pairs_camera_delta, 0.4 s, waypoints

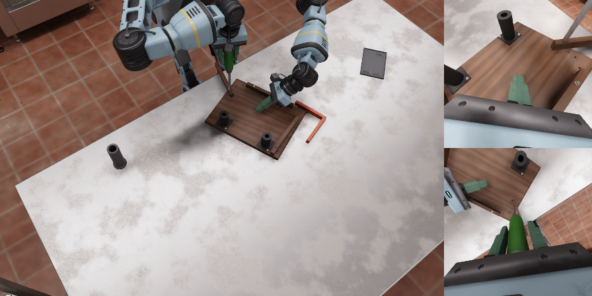R 21 -314 1307, -1 48 88, -98 17 -11, 41. L 142 -150 1419, -72 51 47, -5 -71 70, 0. Base. Camera 1961, 1 -48 -88

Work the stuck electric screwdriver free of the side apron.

R: position x=-4 y=+6 z=-3 rotation rx=+0.4 ry=-8.5 rz=-14.7 grip=-1 | L: position x=+0 y=+7 z=+16 rotation rx=+0.9 ry=+1.2 rz=-0.7 grip=+1
